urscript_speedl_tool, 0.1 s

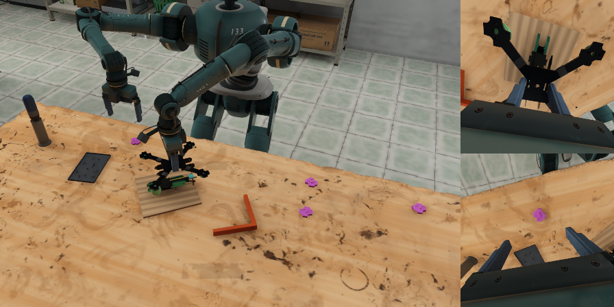R -381 773 1160, 1 100 0, 94 -1 -34, 110. L -179 793 920, -1 100 0, -34 0 94, 44. Base. Camera 905, 0 63 77, 100 0 0

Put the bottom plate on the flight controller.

speedl(in_tool([0.000, 0.000, 0.000, 0.00, 0.00, 0.00]), a=5) # right
rq_move(0) # right
speedl(in_tool([0.045, -0.003, 0.026, 0.19, -0.03, 0.00]), a=5) # left
rq_move(177) # left
set_base([0.000, 0.000, 0.00])
